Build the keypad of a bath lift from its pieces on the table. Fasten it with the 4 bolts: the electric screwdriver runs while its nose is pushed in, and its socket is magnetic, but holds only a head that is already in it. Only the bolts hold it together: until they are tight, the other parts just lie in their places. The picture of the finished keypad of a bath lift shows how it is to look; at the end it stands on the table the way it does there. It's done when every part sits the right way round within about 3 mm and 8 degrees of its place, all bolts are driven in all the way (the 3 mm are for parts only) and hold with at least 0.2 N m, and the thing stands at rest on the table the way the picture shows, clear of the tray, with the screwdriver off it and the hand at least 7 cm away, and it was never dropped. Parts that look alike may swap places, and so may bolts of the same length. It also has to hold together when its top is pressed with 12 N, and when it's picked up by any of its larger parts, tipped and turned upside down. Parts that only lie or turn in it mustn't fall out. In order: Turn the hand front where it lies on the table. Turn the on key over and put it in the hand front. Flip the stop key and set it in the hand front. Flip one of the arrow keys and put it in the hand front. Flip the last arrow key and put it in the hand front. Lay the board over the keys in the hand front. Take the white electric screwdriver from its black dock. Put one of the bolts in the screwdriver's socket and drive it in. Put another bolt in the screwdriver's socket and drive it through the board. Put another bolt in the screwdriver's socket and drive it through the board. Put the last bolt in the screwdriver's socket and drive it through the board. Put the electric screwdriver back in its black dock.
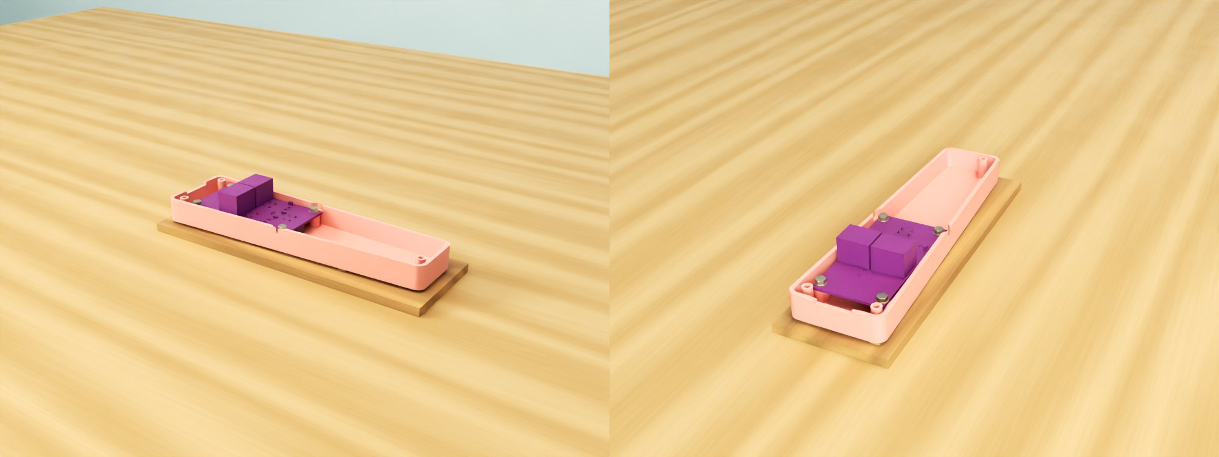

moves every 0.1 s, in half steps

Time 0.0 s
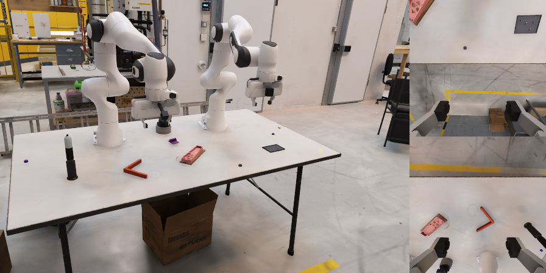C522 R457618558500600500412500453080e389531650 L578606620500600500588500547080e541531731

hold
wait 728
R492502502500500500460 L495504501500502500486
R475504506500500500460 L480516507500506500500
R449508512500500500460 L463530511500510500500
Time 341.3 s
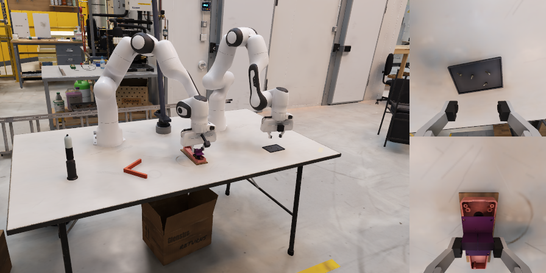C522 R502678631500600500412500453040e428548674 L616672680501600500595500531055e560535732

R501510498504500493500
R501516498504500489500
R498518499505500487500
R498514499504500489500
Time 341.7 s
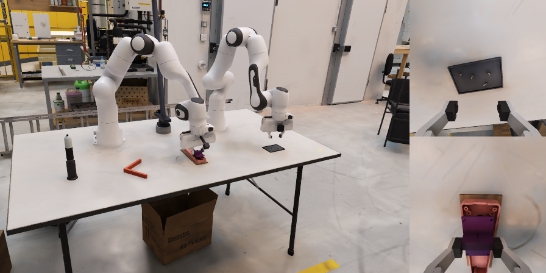C522 R502680631506600502412506453040e429548671 L616672680501600500595500531055e560535732

R497512498504500493500
R498510499
R498506499
R497504498498500503500
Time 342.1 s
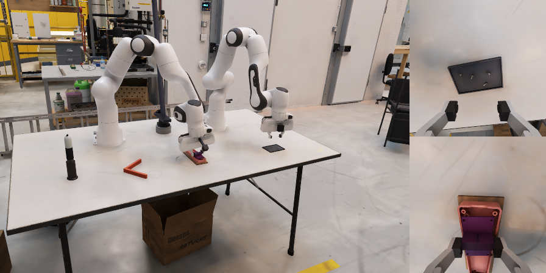C522 R502682630510599504413511453040e429549669 L616672680501600500595500531055e560535732

R497504498495500509500
R500504500493500512500
R502502501493500512500
R503502499495500509500
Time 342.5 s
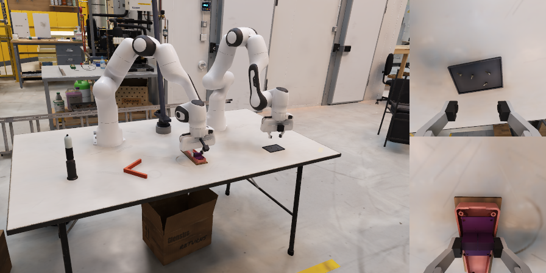C522 R502683630503600500412503453040e431550672 L616672680500600500595500531055e560535732

R502502501
R500502500
R499502502
hold
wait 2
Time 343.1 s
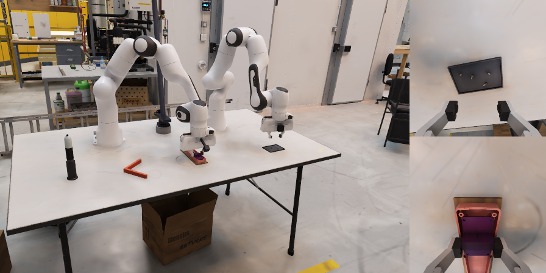C522 R502683630501600499412501453040e431551673 L616672680501600500595500531055e560535732

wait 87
R500500500499500502514
R500500500499500502511
R500500500500500500500
hold
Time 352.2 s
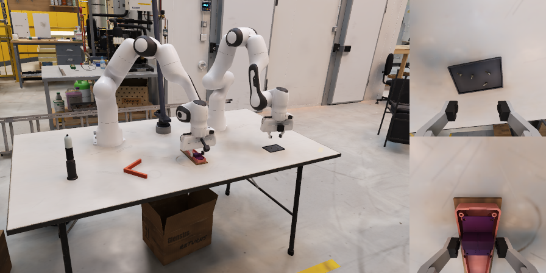C522 R502683630501600499412500453051e431551673 L616672680501600500595500531055e560535732

hold
hold
R500494500
R502482501
R502468501
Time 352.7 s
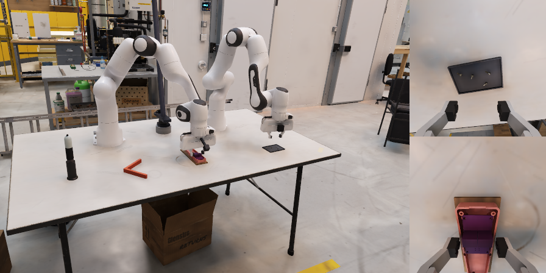C522 R502683630501600499412500453051e431550673 L616672680501600500595500531055e560535732

R499454502
R498450499
R500456500
R500474500
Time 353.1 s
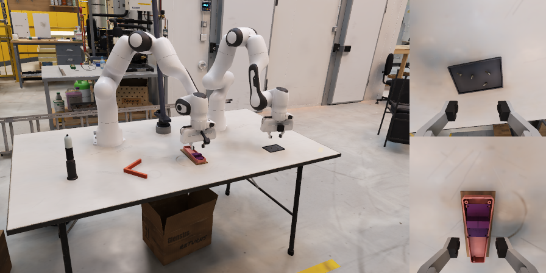C522 R502673630501600499412501453051e425545674 L616672680500600500595500531055e560535732

R500488500
hold
hold
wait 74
R498500496
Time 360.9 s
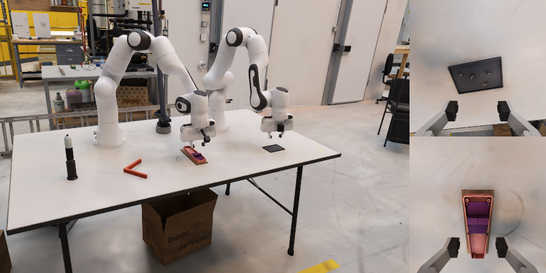C522 R502671630501600499412500453051e424544674 L616672680501600500595500531055e560535732

R487494483500494500500
R475490464500488500500
R458482441500484500500
R444478425500478500500
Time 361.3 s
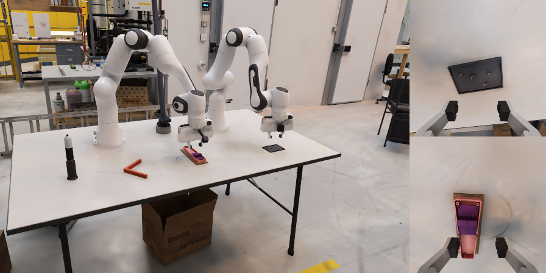C522 R498670625501600499415500448051e422542671 L616672680500600500595500531055e560535732

R436474416500476500500
R430474417502474501500e466480471
R430472417500474500500
R429470419500474500500
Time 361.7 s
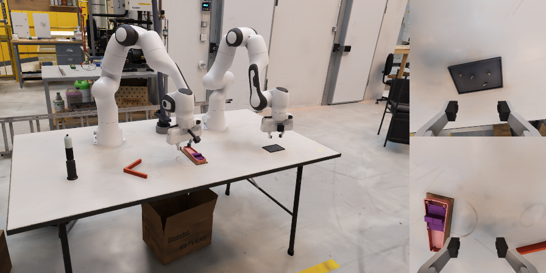C522 R483664606502600500428501431051e414538664 L616672680500600500595500531055e560535732

R427472422499474502500
R423474427499472502500
R421476430499472502500
R417474432500474500500
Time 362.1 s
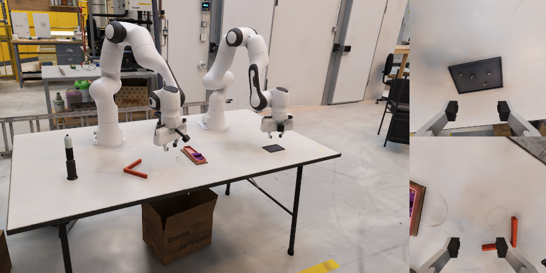C522 R467658590501600499444500417051e405534659 L616672680500600500595500531055e560536732

R414474440500472500500
R411470443500472500500
R409468449501472503500
R409468453499472502500
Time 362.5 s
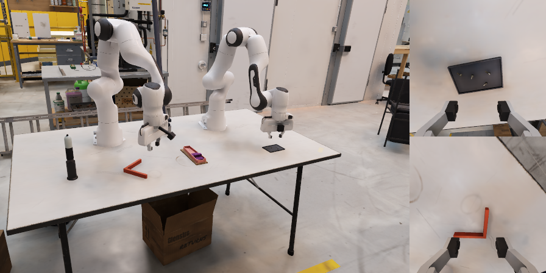C522 R449652578501600500463500407051e395531656 L616672680500600500595500531055e560536732

R409468458499472502500
R405468460500472500500
R401468463500472500500
R398470468500472500500
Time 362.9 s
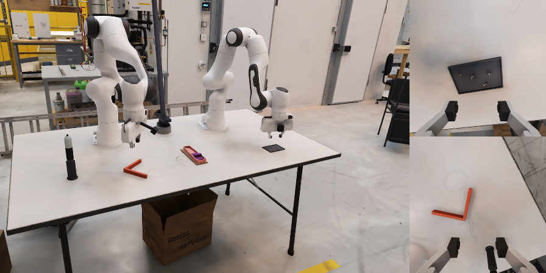C522 R429645570502600500484500401051e382528656 L616672680500600500595500531055e560536732

R396474476501472503500
R396474480501472503500
R394476487500472500500e432496518
R392474490500474500500
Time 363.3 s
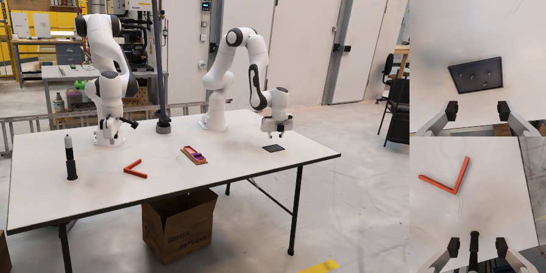C522 R407640565501600500506500400051e369526659 L616672680500600500595500531055e560536732

R392474494500474500500
R393472497499474502500
R391472503501474503500
R394472507501474503500
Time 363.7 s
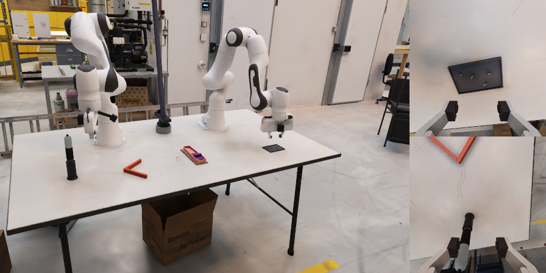C522 R384634565501600500526500403051e355527666 L616672680500600500595500531055e560536732

R398474507500476500500
R405478507500478500500
R419482508499482502500e458512531
R433484507501486503500
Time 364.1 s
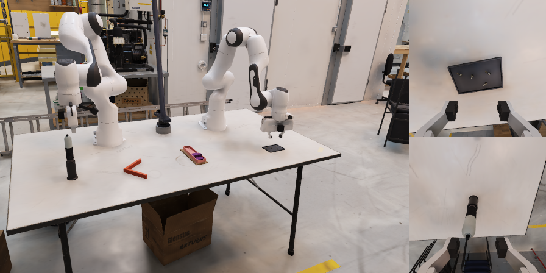C522 R364630567501600500542500409051e344530674 L616672680500600500595500531055e560536732

R453488505502490501500
R468492502500492500500
R485496503
hold
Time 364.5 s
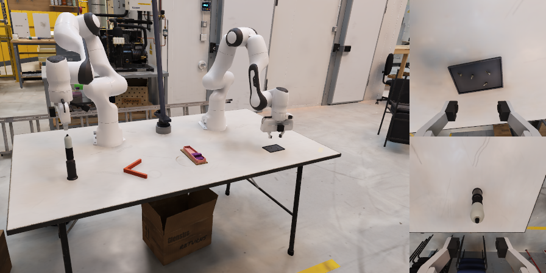C522 R357628567501600500547500412051e341531677 L616672680500600500595500531055e560535732

hold
hold
hold
R500500500
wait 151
L500500500500500500460
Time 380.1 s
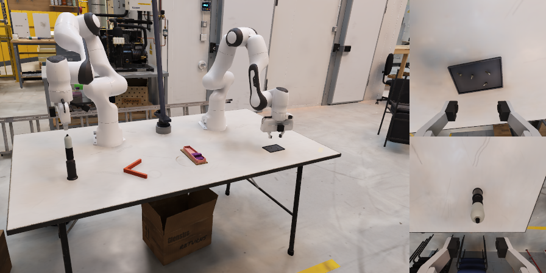C522 R357628567501600500547500412051e341531677 L616672680501600500595500531055e560535732

R502512501 L497504498500506500460
R505528503 L493510496500514500460
R507542504 L489518496502524501468
R503546502 L489522496500530500500
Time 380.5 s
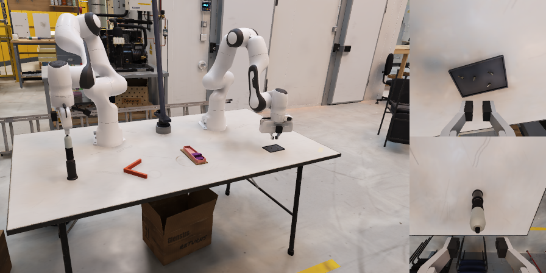C522 R358634568501600501547500412051e343530675 L614674679500600500598500519009e561536731

R502544501 L490522494500530500500
R503540499 L490518494500526500500
R501536498 L491514495500520500500
R500532500 L495510497500514500500
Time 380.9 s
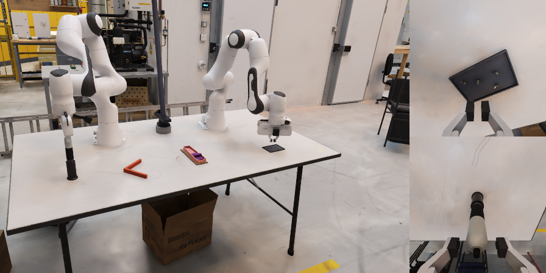C522 R358642568501600501547500412051e347529669 L612678678500600500600500501009e563538729

R499524502 L498506499
R500516500 L498502499499502502500
R500512500 L500500500
R500510500 L500500500500500500500
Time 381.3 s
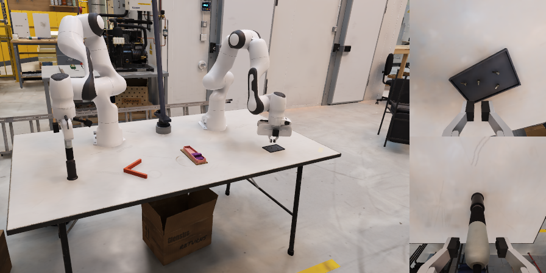C522 R358646568501600500547500412051e350528666 L612679678500600500600500499009e563538729

hold
hold
R500500500500500500460
R500500500500500500460
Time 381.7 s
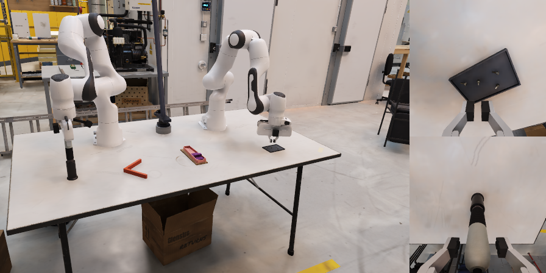C522 R358646568501600500547500412051e350528665 L612679678500600500600500499009e563538729

R500500500500500500460
R500500500500500500460
R500500500500500500490
R500500500500500500490
R500500500500500500490
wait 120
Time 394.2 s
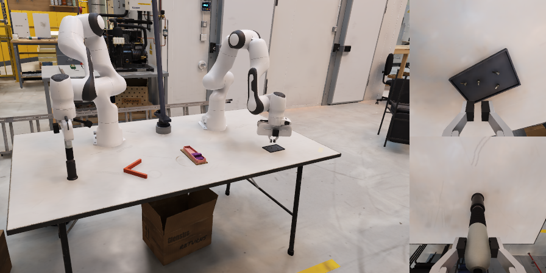C522 R358646568501600501547500412030e350528665 L612679678500600500600500499009e563538729

L500508500
L500522500
L500534500
L500538500
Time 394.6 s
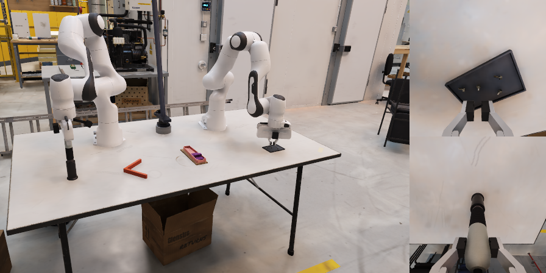C522 R358646568501600501547500412030e350528665 L612683678500600500600500499009e566541726

L500532500
L500524500
L500514500
L500510500
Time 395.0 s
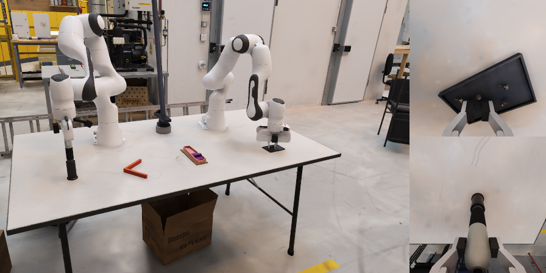C522 R358646568501600501547500412030e350528665 L612688678500600500600500499009e569544723

L503506499
L502504501
L500502500
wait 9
L500502500
